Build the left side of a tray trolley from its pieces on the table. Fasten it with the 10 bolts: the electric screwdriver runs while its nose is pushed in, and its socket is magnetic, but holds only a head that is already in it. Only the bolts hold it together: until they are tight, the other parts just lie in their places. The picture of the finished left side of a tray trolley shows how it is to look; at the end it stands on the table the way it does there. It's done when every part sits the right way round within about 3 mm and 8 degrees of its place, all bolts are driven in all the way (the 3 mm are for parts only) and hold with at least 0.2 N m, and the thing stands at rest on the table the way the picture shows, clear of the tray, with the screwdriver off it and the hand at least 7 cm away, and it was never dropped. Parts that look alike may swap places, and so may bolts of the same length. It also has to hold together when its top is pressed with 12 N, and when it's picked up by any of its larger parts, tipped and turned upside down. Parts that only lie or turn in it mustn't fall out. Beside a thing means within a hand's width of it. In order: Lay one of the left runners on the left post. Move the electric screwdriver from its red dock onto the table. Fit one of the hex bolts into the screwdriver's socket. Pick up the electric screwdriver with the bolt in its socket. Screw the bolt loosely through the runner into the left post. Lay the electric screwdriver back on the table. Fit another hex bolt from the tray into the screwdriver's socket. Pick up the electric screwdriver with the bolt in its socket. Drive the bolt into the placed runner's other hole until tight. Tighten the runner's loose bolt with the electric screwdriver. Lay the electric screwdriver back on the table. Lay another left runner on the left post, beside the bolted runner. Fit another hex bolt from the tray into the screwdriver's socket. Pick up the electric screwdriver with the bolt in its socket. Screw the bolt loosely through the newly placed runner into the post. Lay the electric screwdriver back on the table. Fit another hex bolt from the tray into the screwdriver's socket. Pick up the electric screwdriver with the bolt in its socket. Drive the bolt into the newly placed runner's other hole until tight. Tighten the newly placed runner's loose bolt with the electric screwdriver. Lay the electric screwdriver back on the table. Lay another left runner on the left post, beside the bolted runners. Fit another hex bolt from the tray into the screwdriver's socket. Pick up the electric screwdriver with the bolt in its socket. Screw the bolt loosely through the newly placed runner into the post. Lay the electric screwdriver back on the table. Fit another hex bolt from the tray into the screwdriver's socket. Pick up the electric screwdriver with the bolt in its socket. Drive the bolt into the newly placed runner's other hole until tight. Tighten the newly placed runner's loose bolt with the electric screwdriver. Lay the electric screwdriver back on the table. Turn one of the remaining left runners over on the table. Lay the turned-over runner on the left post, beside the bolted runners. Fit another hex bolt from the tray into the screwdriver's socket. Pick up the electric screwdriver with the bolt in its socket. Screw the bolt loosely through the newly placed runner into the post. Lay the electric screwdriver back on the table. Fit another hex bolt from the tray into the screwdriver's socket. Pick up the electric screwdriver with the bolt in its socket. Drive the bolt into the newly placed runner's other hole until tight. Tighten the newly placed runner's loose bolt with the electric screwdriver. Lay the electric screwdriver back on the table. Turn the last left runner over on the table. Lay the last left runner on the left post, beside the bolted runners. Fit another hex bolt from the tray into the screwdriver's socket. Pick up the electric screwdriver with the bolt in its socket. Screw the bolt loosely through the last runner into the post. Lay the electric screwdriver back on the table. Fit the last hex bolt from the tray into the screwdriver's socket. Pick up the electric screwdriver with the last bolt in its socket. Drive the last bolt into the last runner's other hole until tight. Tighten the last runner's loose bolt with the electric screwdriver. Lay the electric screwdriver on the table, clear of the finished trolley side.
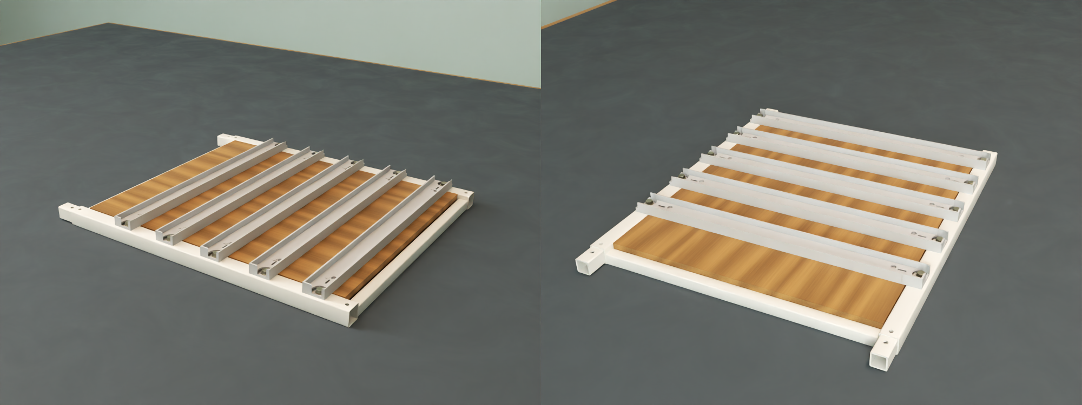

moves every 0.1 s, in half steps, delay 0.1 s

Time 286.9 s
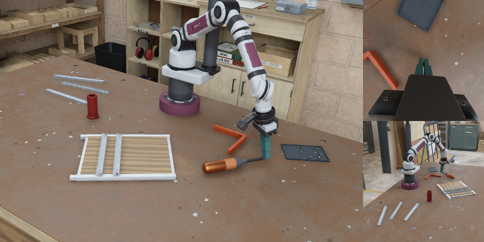C527 R579666519522597509538500408002

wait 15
R501498496500504500500
R501496493500506500500
R500498492
R503498491500504500500
R501500490
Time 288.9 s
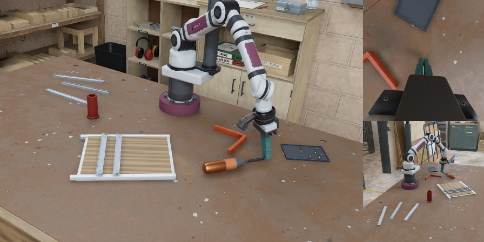C527 R580666518523597509536500407002

R501500493499504501500
R501500493
R503498491500502500500
R501498490500502500500
R500498492500504500500
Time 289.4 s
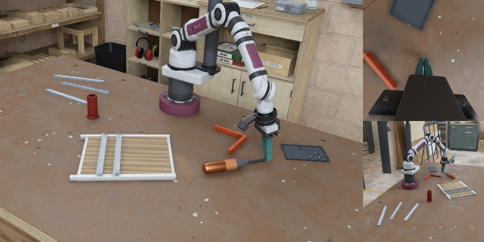C527 R580666516523597508533500406002

R500500492
R501500493500504500500
R501500493
R503500491500502500500
R501500490500502500500
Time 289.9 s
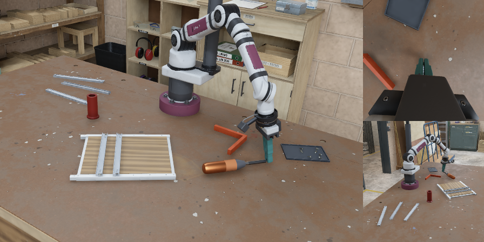C527 R581666514523597508530501405002

R501498490499504501500
R501498493
R503498494500502500500
R501500496
hold
